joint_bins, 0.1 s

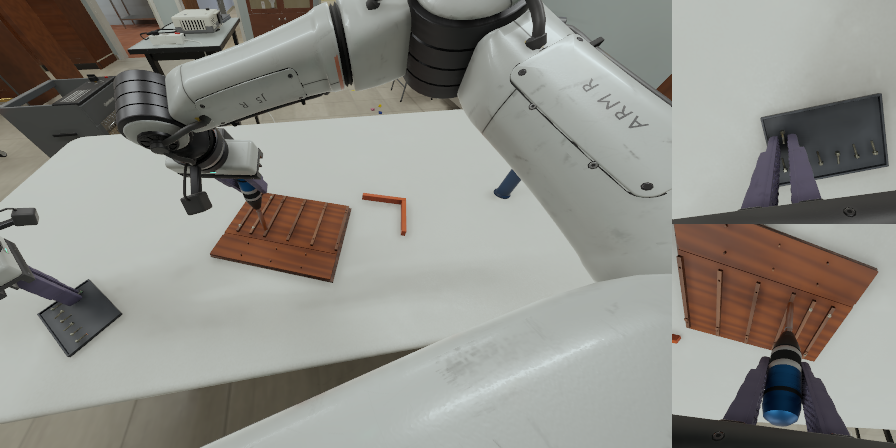R joints 111 -3 -110 79 -97 81 -76, 562 17 166, 49 -20 -85, 38 92 0, 37. L joints 68 57 -69 69 78 -88 135, 523 456 15, 0 0 -100, -82 -57 0, 11. Torso joints 287. Base. Head -20 50. Camera 142 -27 491, 60 -22 -77, -34 -94 0

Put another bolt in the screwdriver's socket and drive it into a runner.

128 129 128 129 128 128 128 55 128 128 128 129 128 128 129 0 128 128 128 128 128 128
